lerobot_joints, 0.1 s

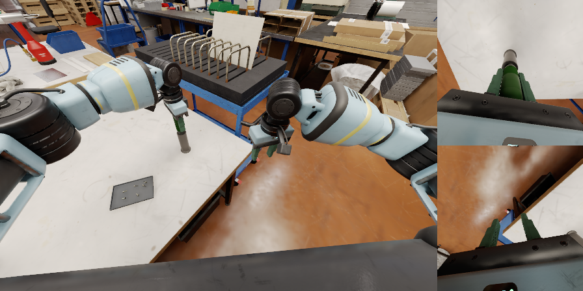R joints 102 39 -72 110 81 -101 57, 474 -172 154, 1 0 -100, -19 98 0, 46. L joints 118 12 -94 53 93 -87 -19, 648 114 148, 0 0 -100, 86 50 0, 31. Torso joints 400. Base. Camera 194 -6 540, 65 -5 -76, -8 -100 0
{"right_j1.pos": 101.7, "right_j2.pos": 39.4, "right_j3.pos": -72.2, "right_j4.pos": 110.3, "right_j5.pos": 80.9, "right_j6.pos": -101.2, "right_j7.pos": 57.0, "right_grip.pos": 42, "left_j1.pos": 117.8, "left_j2.pos": 12.3, "left_j3.pos": -94.5, "left_j4.pos": 53.3, "left_j5.pos": 93.2, "left_j6.pos": -86.7, "left_j7.pos": -18.9, "left_grip.pos": 28, "t1.pos": 399.7, "forward.pos": 0.0, "left.pos": 0.0, "turn_left.pos": 0.0}

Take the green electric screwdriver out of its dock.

{"right_j1.pos": 101.7, "right_j2.pos": 39.4, "right_j3.pos": -72.1, "right_j4.pos": 110.3, "right_j5.pos": 80.9, "right_j6.pos": -101.2, "right_j7.pos": 57.1, "right_grip.pos": 42, "left_j1.pos": 120.0, "left_j2.pos": 12.1, "left_j3.pos": -93.1, "left_j4.pos": 53.1, "left_j5.pos": 93.7, "left_j6.pos": -89.5, "left_j7.pos": -18.9, "left_grip.pos": 1, "t1.pos": 399.9, "forward.pos": -0.1, "left.pos": 0.1, "turn_left.pos": 0.0}
